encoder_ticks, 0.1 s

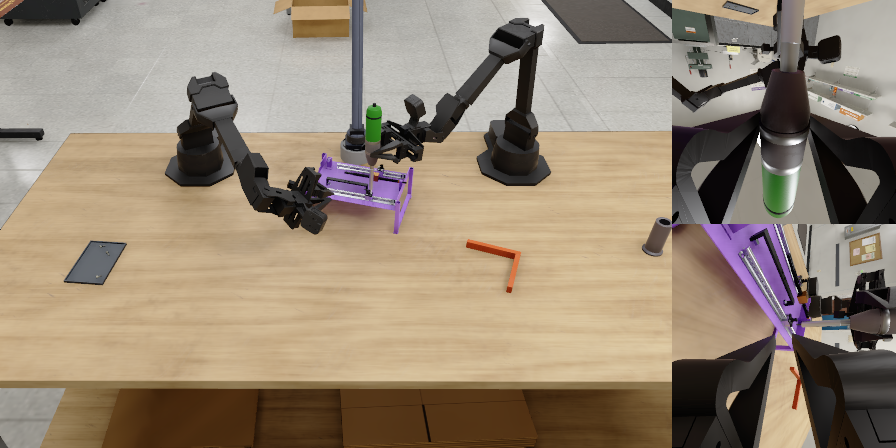R joints 29 40 71 64 91 -16, 393 -75 133, -59 70 -40, -16 39 91, 15. L joints 58 8 124 0 -47 0, 337 23 232, 53 -85 8, 85 53 0, 36. Camera 1519 -42 956, -78 -1 -63, -1 100 -1
2379,2503,2850,2777,3089,1868,15,2710,2138,3461,2050,1517,2048,36

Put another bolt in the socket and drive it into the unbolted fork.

2379,2503,2850,2777,3088,1868,15,2710,2138,3461,2050,1512,2047,26
